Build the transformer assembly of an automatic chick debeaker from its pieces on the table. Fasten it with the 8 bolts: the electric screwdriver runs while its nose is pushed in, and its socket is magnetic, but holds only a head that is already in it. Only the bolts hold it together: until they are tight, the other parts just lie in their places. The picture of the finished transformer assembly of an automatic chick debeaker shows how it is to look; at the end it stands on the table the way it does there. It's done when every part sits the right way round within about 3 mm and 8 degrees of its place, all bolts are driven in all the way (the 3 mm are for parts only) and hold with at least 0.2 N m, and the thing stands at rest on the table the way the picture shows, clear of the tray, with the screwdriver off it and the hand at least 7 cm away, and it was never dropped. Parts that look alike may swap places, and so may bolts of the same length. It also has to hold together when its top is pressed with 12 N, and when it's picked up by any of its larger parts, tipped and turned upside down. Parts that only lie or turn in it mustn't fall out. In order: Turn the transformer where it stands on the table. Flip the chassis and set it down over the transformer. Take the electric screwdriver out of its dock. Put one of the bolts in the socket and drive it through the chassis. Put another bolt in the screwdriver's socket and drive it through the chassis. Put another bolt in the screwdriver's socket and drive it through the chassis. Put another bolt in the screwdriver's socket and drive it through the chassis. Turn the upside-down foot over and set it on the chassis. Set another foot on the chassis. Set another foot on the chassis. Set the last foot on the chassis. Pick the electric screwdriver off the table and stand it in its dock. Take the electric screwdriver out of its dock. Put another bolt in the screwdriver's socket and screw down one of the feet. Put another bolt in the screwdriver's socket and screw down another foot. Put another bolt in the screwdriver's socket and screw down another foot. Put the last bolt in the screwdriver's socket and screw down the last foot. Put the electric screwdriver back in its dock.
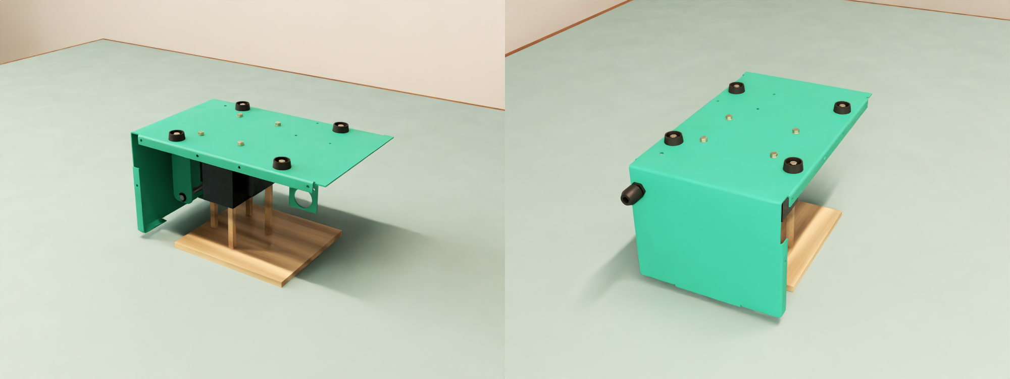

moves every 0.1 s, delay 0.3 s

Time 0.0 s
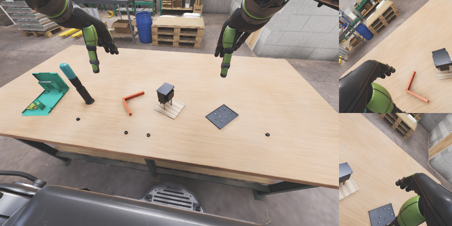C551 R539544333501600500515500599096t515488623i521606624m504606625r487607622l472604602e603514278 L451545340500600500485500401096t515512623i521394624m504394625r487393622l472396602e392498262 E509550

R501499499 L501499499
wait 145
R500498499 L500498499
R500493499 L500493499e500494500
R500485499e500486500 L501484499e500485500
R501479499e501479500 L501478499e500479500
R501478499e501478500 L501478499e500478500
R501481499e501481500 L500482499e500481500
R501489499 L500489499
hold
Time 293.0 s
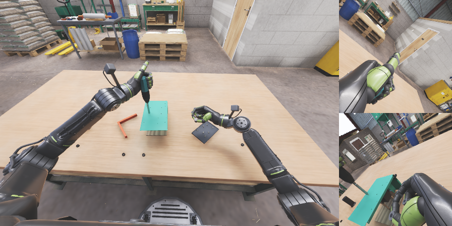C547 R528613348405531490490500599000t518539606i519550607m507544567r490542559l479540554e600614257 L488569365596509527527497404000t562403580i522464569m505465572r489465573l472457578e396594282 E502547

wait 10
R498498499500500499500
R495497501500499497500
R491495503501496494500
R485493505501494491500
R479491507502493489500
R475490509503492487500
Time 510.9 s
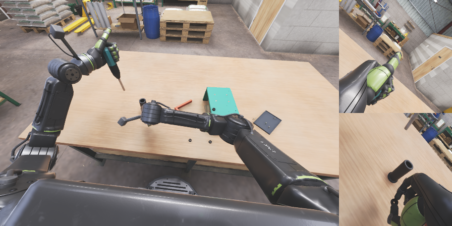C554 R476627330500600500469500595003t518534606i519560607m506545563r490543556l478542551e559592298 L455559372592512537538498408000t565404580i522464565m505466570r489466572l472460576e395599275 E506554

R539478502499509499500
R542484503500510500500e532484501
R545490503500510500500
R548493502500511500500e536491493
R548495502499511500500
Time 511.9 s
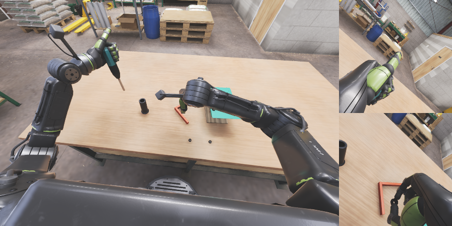C554 R519607334500600500504500600003t518534606i519560607m506545563r490543556l478542551e590581295 L455559372592512537538498408000t565404580i522464565m505466570r489466572l472460576e395599275 E506554

R548502502500511500500
R548502503500511499500
R548502503500511499500t500506498
R548501503500511500500
R548500503500512500500e522490477
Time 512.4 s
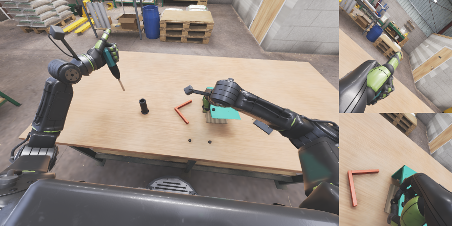C554 R545609336500600500525500597003t518534606i519560607m506545563r490543556l478542551e607580283 L454560372592512538538498408000t565404580i522464565m505466570r489466572l472460576e394599275 E506554

R548500502500512500500
R545499502500511500500t501506497
R539499502500509500500
R531499501500507499500
R521499501500505499500
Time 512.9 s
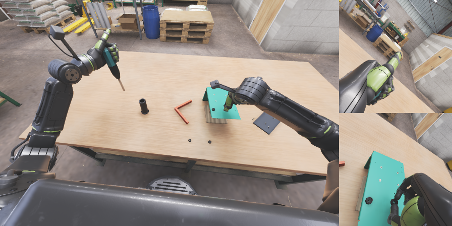C554 R571610338500600500546500589003t518534606i519560607m506545563r490543556l478542551e620576270 L454560372592512538538498408000t565404580i522464565m505466570r489466572l472460576e394599275 E506554

R512499500
R505499499500501500500
R501499499
hold
hold
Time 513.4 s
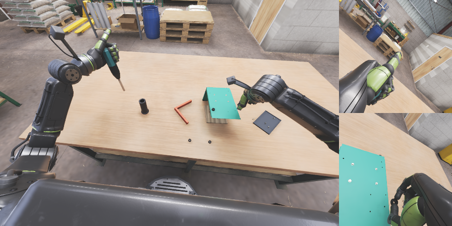C554 R585610339501600499556500583003t518534606i519560607m506545563r490543556l478542551e624574264 L454560372592512538538498408000t565404580i522464565m505466570r489466572l472460576e394599275 E506554

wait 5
R500500499
R500503499
R501507499
R501511499
R500514498
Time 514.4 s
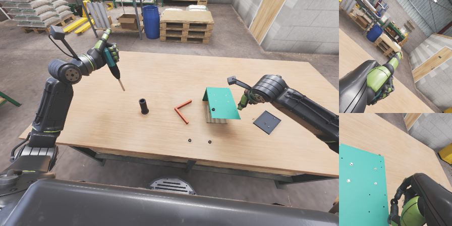C554 R585610339501600499556500583003t518534606i519560607m506545563r490543556l478542551e624574263 L454560372592512538538498408000t565404580i522464565m505466570r489466572l472460576e394599275 E506554

R500515498
R500514499
R500511499
R500507499
R500503499
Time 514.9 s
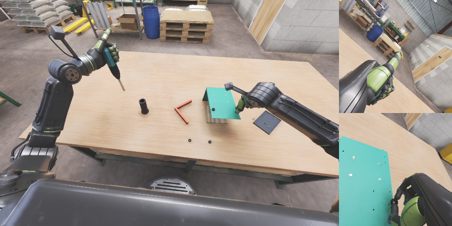C554 R586618339501600499556500583003t518534606i519560607m506545563r490543556l478542551e624576262 L454560372592512538538498408000t565404580i522464565m505466570r489466572l472460576e394599275 E506554

R500501499
hold
hold
hold
hold
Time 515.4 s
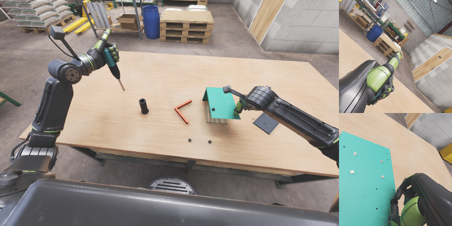C554 R585621339501600499556500583003t518534606i519560607m506545563r490543556l478542551e624578262 L454560372592512538538498408000t565404580i522464565m505466570r489466572l472460576e394599275 E506554

hold
hold
hold
R500499498
hold
R500499498
hold
hold
Rt502506498
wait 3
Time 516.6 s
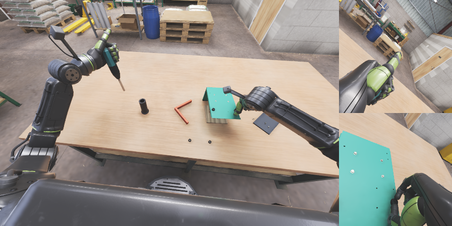C554 R585621339501600499556500583003t518534606i519560607m506545563r490543556l478542551e624578262 L454560372592512538538498408000t565404580i522464565m505466570r489466572l472460576e394599275 E506554

R500501499t500506497
hold
R500501499
hold
hold
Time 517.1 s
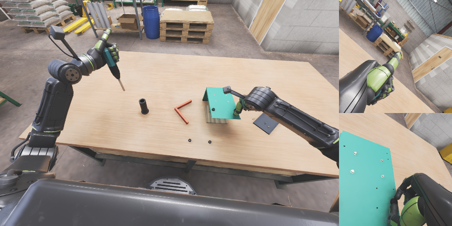C554 R585621339501600500556500583003t519535606i519560607m506545563r490543556l478542551e624578262 L454560372592512538538498408000t565404580i522464565m505466570r489466572l472460576e394599275 E506554

hold
hold
R500500499
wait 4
Re496513497
hold
hold
Rt500503499i500497498
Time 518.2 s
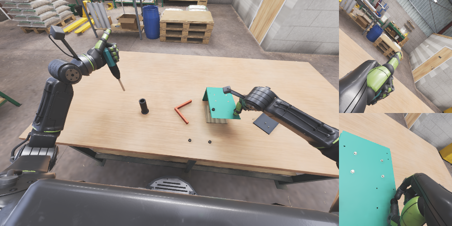C554 R585621339501600499556500583003t519535606i519560607m506545563r490543556l478542551e624578262 L454560372592512538538498408000t565404580i522464565m505466570r489466572l472460576e394599275 E506554

Rt500500501i500499500
Rt500498500i500502500
Rt500495501i500504500
Rt500495500i500505500
hold
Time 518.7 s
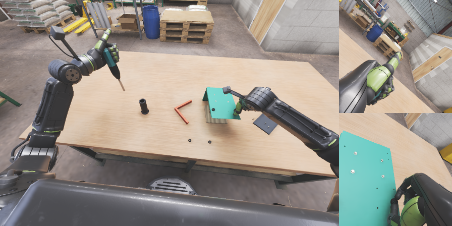C554 R585621339501600499556500583003t518534607i518560607m506545563r490543556l478542551e623581261 L454560372592512538538498408000t565404580i522464565m505466570r489466572l472460576e394600275 E506554

hold
hold
Rt500499500
hold
Rt500499500
Ri499501501
Rt500501500
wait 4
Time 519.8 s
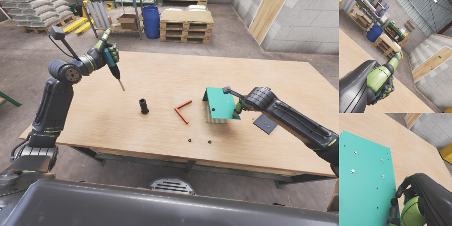C554 R585621339501600500556500583010t519530606i518565607m506545563r490543556l478542551e623581261 L454560372592512538538498408000t565404580i522464565m505466570r489466572l472460576e394599275 E506554

hold
Ri500501500
hold
hold
Rt500499500
Ri501500501
hold
hold
hold
hold
hold
Ri499500500
hold
hold
hold
Ri500501501
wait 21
R500499499
R500498498i500501500
R499494498t499497500i499504500m500499505r500498504l500499504
R498488497501499500500m500499506l500499503
R491483495501497500500i499502500m500500506r500498507l500498505
R483480491500495500500m500500506r500499504l500500503
R474480486500492500500i500499500m500499505r500500504l500500503
